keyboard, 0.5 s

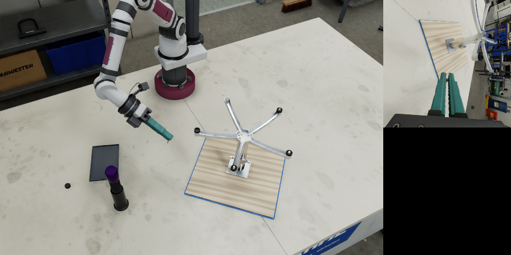R -75 853 712, 72 66 -20, 49 -69 -53, 5. Camera 1014, 0 75 66, 100 0 0

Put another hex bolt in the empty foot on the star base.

> d35 r53 s17 i18 e22 l19 x5
